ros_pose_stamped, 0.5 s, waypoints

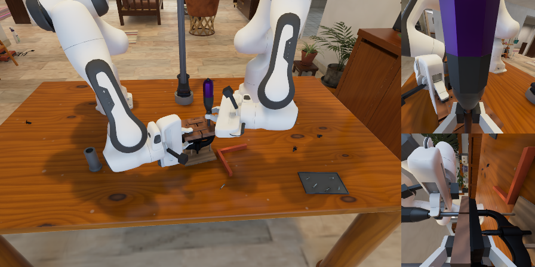R 471 15 133, -40 92 0, 0 0 -100, 34. L 437 88 205, -28 -96 -9, -96 27 9, 10. Camera 1118 3 669, -78 6 -63, 7 100 1
right_pose: {position: {x: 0.4713, y: 0.0146, z: 0.1328}, orientation: {x: -0.693, y: -0.144, z: 0.144, w: 0.691}}
right_gripper: {position: 0.0336}
left_pose: {position: {x: 0.4368, y: 0.0884, z: 0.2053}, orientation: {x: 0.470, y: -0.569, z: 0.380, w: 0.558}}
left_gripper: {position: 0.0103}

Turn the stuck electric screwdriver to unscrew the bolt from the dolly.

right_pose: {position: {x: 0.4700, y: 0.0159, z: 0.1338}, orientation: {x: -0.691, y: -0.145, z: 0.146, w: 0.693}}
right_gripper: {position: 0.0000}
left_pose: {position: {x: 0.4364, y: 0.0896, z: 0.2055}, orientation: {x: 0.564, y: -0.474, z: 0.477, w: 0.479}}
left_gripper: {position: 0.0000}
